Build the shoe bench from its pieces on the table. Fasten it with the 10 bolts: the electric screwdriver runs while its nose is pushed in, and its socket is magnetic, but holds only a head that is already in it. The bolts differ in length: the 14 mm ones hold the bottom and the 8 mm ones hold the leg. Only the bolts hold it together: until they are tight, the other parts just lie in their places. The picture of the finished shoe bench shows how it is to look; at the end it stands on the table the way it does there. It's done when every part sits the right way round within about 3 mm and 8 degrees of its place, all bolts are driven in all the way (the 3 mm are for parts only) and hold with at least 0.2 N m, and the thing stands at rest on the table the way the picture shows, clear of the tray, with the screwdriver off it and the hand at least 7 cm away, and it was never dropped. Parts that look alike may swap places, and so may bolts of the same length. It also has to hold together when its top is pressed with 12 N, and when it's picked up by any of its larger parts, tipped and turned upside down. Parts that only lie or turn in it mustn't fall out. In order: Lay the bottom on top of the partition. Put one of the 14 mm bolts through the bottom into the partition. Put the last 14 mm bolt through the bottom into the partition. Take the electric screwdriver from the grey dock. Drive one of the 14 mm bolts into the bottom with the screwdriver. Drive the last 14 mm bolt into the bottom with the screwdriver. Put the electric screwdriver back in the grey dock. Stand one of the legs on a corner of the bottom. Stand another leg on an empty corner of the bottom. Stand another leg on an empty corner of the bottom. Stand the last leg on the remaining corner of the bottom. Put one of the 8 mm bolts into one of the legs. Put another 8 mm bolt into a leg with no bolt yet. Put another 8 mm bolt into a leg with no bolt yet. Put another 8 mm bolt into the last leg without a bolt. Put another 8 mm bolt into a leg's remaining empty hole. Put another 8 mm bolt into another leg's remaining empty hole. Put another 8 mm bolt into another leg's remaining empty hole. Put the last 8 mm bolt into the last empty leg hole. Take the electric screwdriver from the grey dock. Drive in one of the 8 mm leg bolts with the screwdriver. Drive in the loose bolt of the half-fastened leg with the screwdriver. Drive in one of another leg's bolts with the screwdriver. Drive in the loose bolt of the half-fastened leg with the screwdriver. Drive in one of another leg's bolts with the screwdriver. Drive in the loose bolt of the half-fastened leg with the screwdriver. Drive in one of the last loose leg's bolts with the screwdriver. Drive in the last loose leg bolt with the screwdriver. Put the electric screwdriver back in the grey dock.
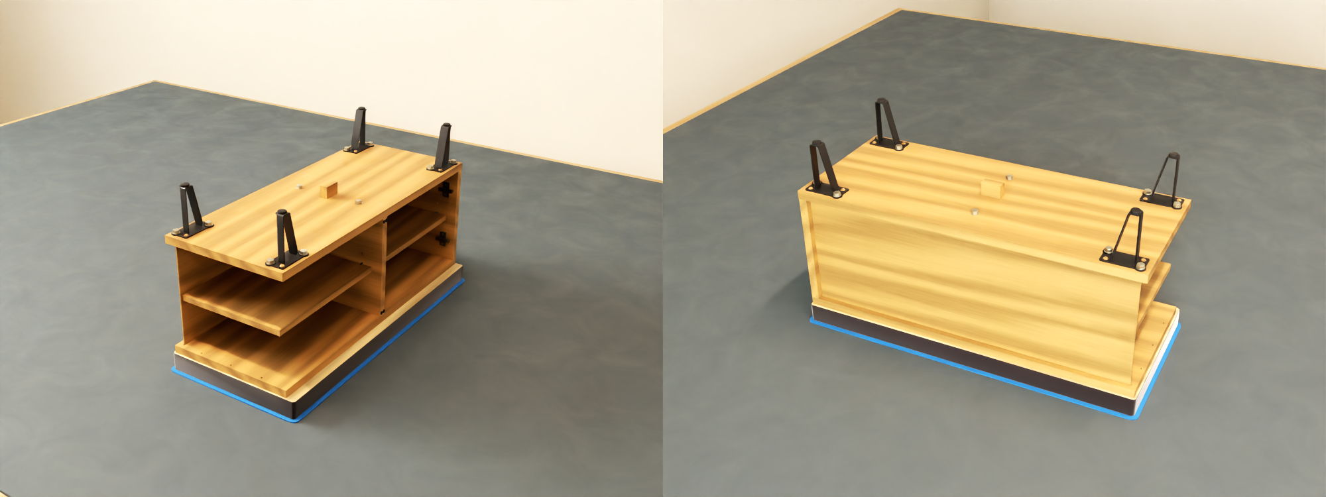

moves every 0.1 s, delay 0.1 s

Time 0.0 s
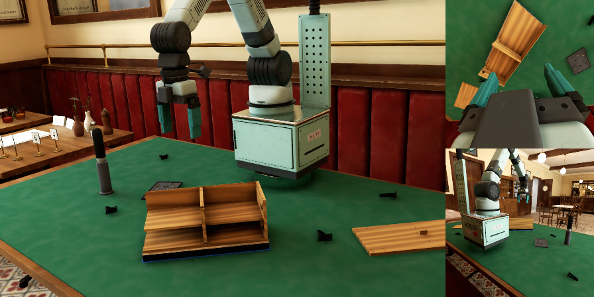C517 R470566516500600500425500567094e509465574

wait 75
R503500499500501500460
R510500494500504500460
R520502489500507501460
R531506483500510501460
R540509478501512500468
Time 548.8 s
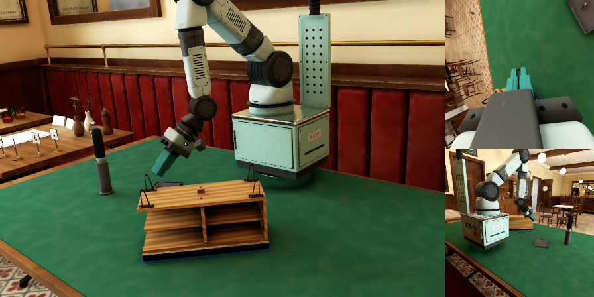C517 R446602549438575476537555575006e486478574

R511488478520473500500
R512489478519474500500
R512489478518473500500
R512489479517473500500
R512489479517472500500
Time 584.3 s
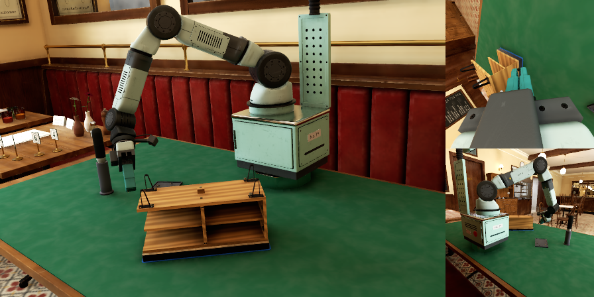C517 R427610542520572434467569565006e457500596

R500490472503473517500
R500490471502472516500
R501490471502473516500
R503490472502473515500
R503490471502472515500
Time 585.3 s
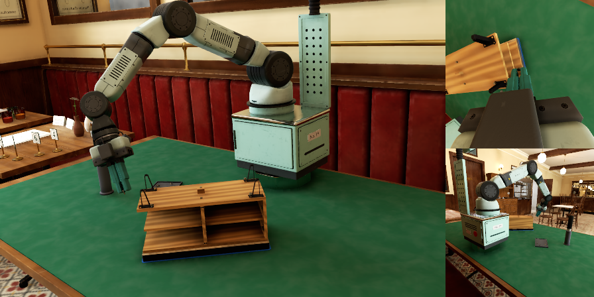C517 R431600511527590465404526490006e469499570

R506489472503472513500
R506489473504472513500
R508490474504473512500
R508491477504476511500
R506494482503481509500
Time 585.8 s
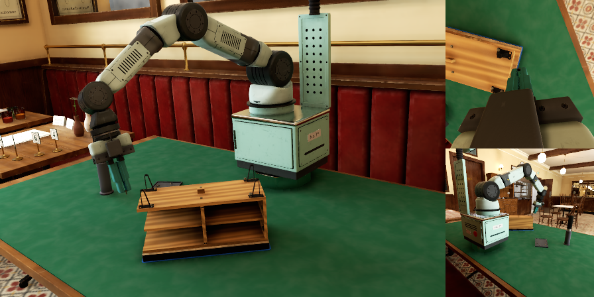C517 R436594498519596482417506445006e477501559

R503496488502487506500
R502498494501494503500
hold
hold
hold
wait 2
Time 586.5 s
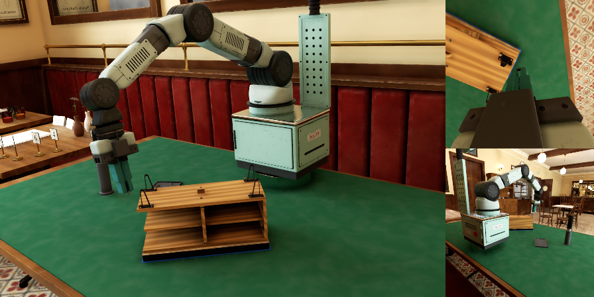C517 R437593494516598486423503436006e479501556

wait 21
R501501501
R505505503
R509509506
R511513507
R511515507
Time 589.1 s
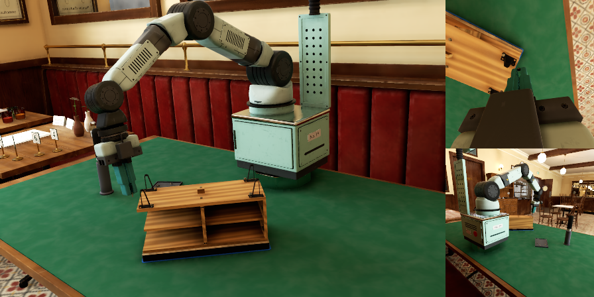C517 R440596497515598486423503436006e480499557

R509514504
R505511502
R502508500
R500505500
R500503500
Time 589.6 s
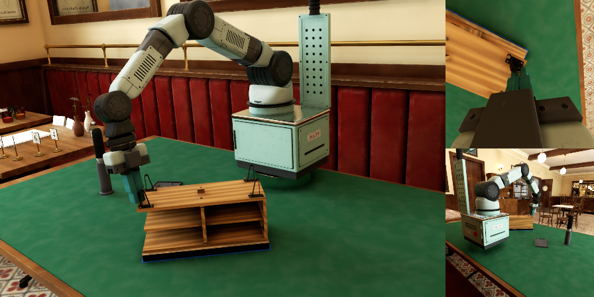C517 R442602498516598486423503436006e480500556

R500502500
R500502500
hold
hold
hold
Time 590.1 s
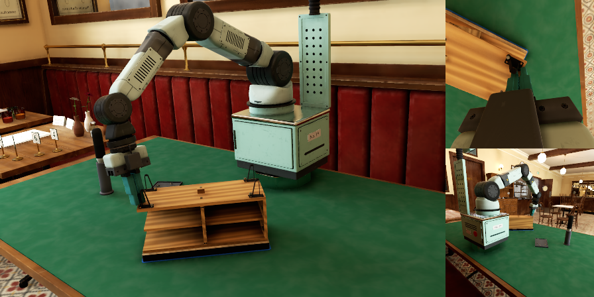C517 R442602498516598486423503436006e480500556

hold
hold
hold
hold
hold
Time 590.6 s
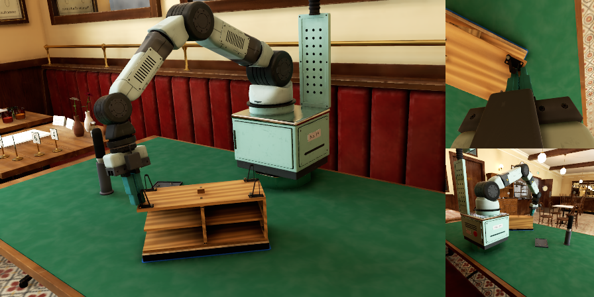C517 R442602498516598486423503436006e480500556

hold
hold
hold
R500501500
hold
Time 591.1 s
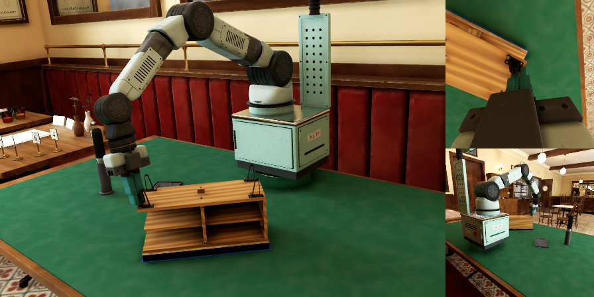C517 R442603498516598486423503436006e479500556

R499500500500499500516
R499500500
hold
hold
hold
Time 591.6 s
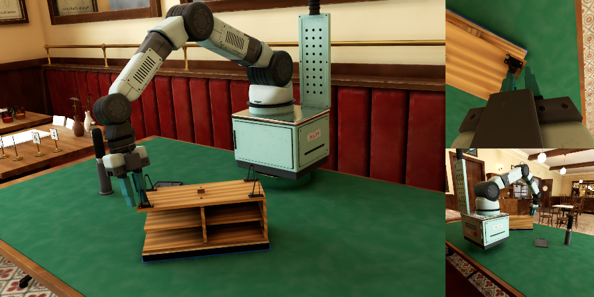C517 R442603498516598486424503435022e479501556

hold
hold
hold
hold
hold
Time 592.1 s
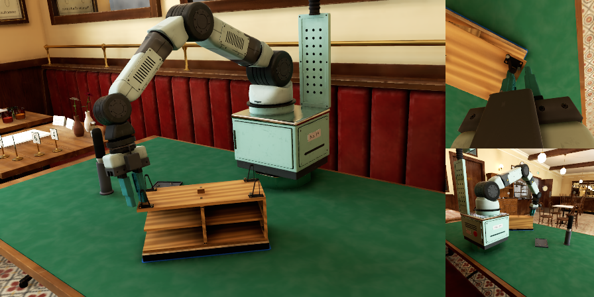C517 R442603498516598486424503435022e479501556

hold
hold
hold
hold
hold
hold
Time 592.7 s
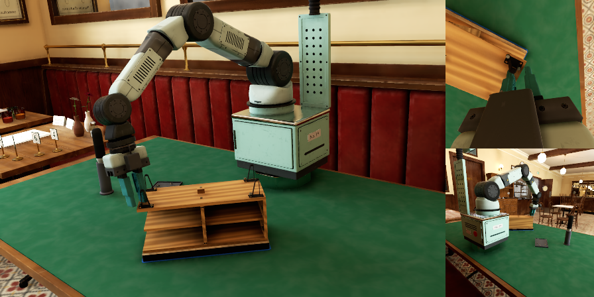C517 R442603498516598486424503435022e479501556

hold
hold
hold
hold
hold
hold
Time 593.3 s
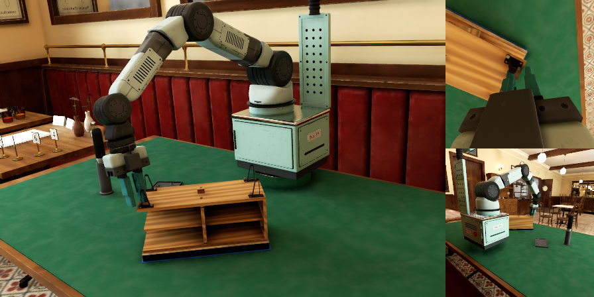C517 R442603498516598486424503435022e479501556

hold
hold
hold
hold
hold
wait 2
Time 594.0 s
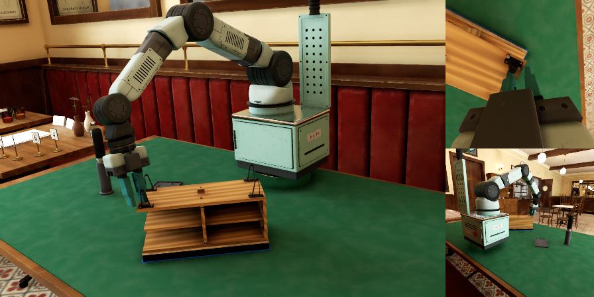C517 R442603498516598486424503435022e479501556

hold
hold
hold
hold
hold
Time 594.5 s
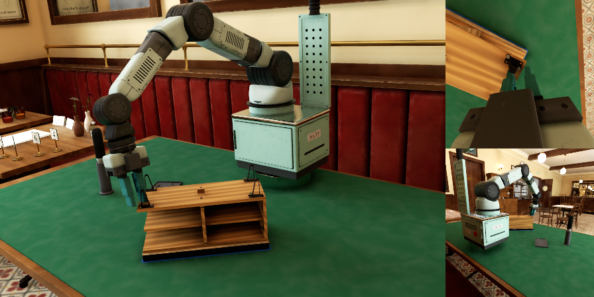C517 R442603498516598486424503435022e479501556

hold
hold
hold
hold
hold
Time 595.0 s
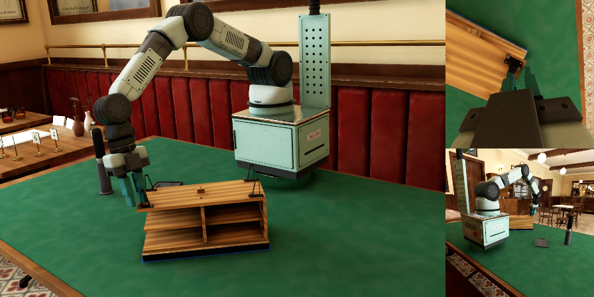C517 R442603498516598486424503435022e479501556

hold
hold
hold
hold
hold
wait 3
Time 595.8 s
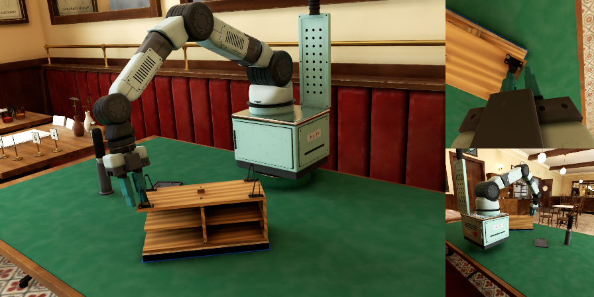C517 R442603498516598486424503435022e479501556

hold
hold
hold
hold
hold
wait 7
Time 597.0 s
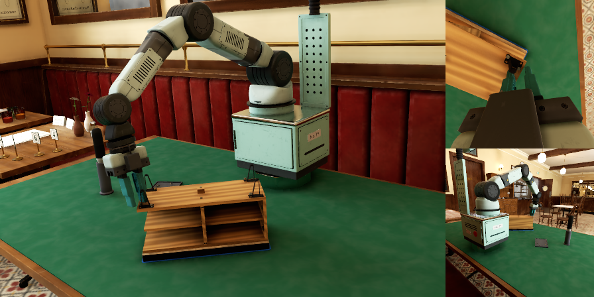C517 R442603498516598486424503435022e479501556

hold
hold
hold
hold
hold
hold
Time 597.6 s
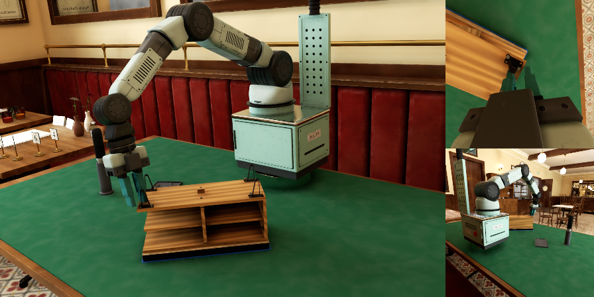C517 R442603498516598486424503435022e479501556

hold
hold
hold
hold
hold
hold
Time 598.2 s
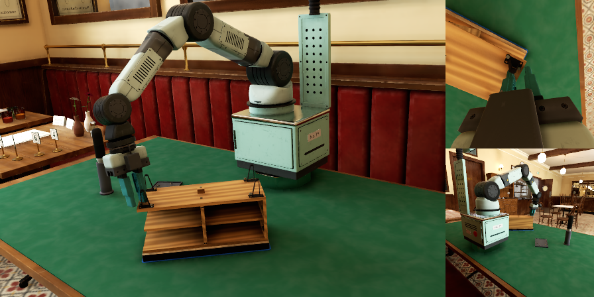C517 R442603498516598486424503435022e479501556

hold
R500495501
R499486502
R495477507502502500506
R490472516505506500500
R486474528508510500500
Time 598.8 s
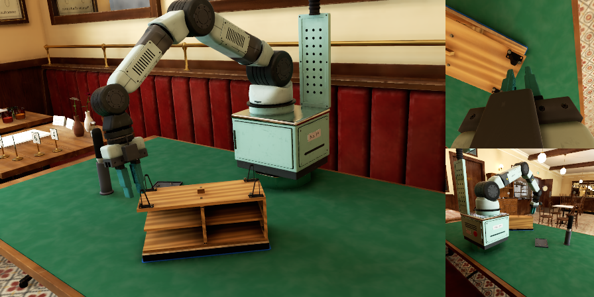C517 R440594501515598488422505438028e481496558

R483484541513515499500
R482496549516518499500
R483503552516519499500e499503499
R485507554516519499500
R488509551516518500500
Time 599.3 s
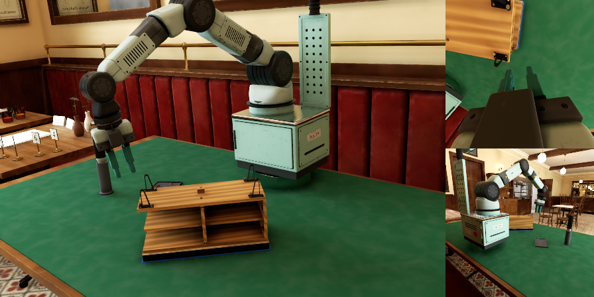C517 R429592529515598512406518472028e480495560

R490511552516517500500
R492514552516517499500
R494516553515518499500
R497519552515517500500
R500522553515517500500
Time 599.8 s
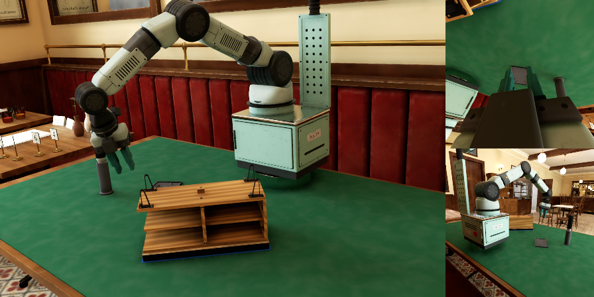C517 R424599553521593531402520506028e476500560

R503523550514516499500
R505522548514516499500
R507523549515516499500
R510523549514515499500
R511524548514515498500e488526501
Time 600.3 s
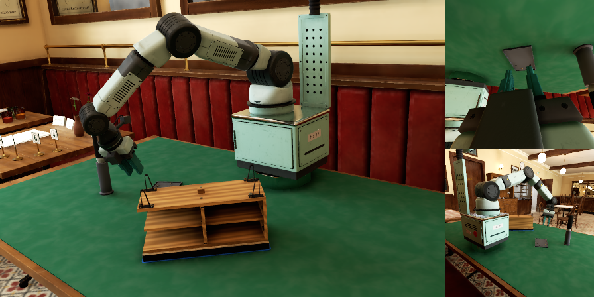C517 R426612580533582546409515539028e469511561

R512524545513515498500
R514526545513515498500
R515525542513514498500
R516523540512514498500
R515518534510512498500
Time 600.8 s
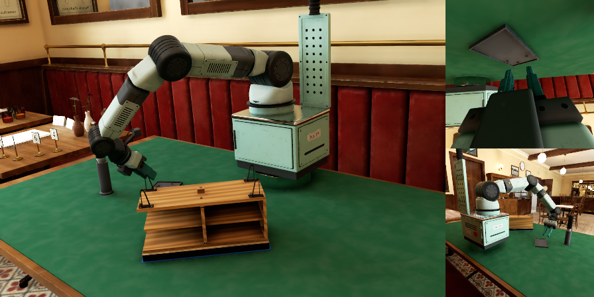C517 R432625603549569553423504564028e461527564

R513514526508509498500
R508508515505505499500
hold
hold
hold
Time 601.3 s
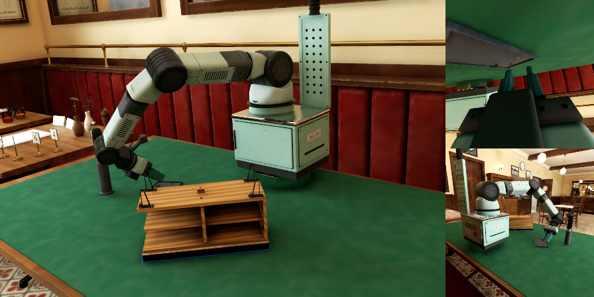C517 R436629611555564554430500571028e459532567

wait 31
R500501500500500500482
R500502501
R500504501
R499504500
R499505500
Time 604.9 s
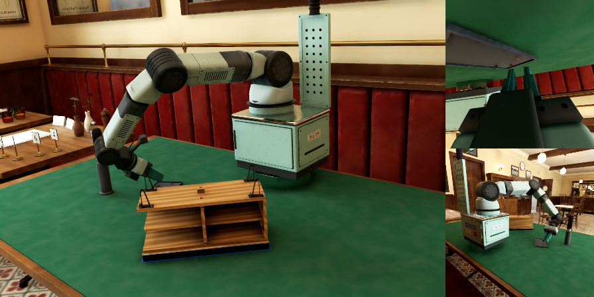C517 R436630611555564554430500571010e459533567

R500504500
R500504501
R500505501
R500505500
R500505500
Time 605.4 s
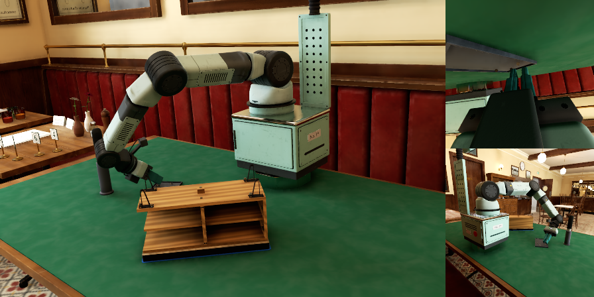C517 R436632611554564554430500571010e458535567

R500504500
R500503500
hold
hold
hold
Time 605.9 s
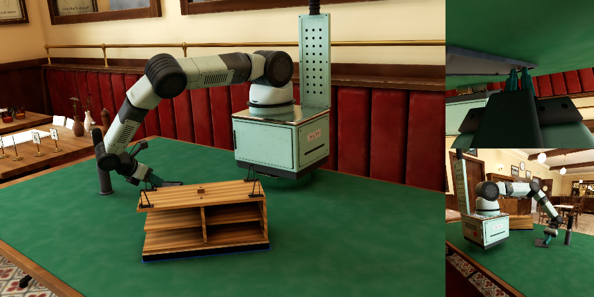C517 R436634611554564554430500571010e458536567

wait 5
R500501500
R499502500
R499503500
R500503500
R500500500
hold
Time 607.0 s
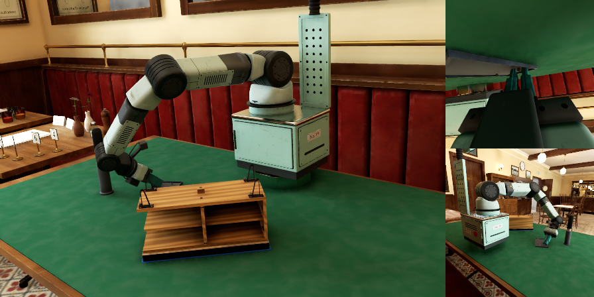C517 R435634611554564554430500571010e458537567

hold
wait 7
R501500500500500500497
hold
R500500500500500500497
hold
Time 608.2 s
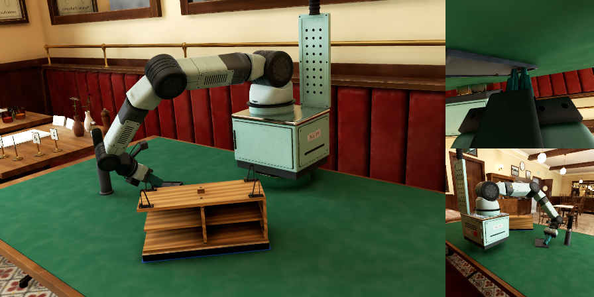C517 R436634611554564554430500571006e458537567

hold
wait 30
R501495499499500500500
R502486497498500501500
R504478486496499502500
R507475472492498504500
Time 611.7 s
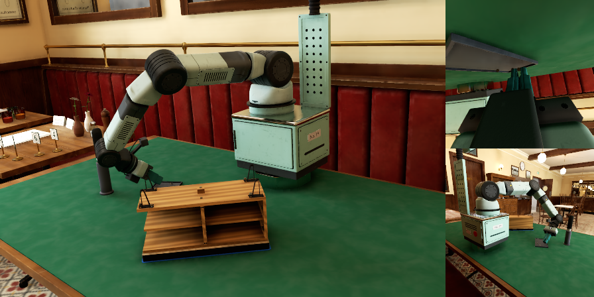C517 R437629609553566552429501571006e459530566

R510473460490497506500
R512471456491498507500
R515471455493499507500
R517472457494500507500
R519472457495501507500e534463485
